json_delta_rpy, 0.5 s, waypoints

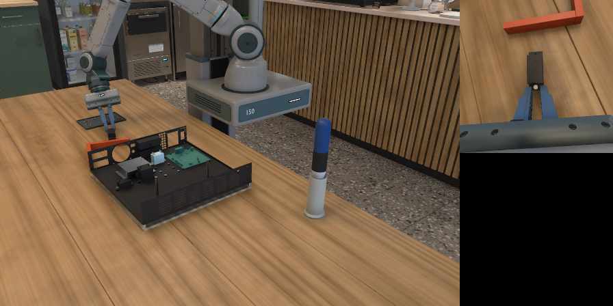R -133 -424 778, 48 -4 -88, -27 -96 -10, 12. Base. Camera 1146 -868 1304, -72 54 -43, 59 81 0

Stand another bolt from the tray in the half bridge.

{"arm": {"position": {"x": -25.9, "y": 6.5, "z": 23.5}, "rotation": {"roll": 3.3, "pitch": 12.6, "yaw": 3.2}}}
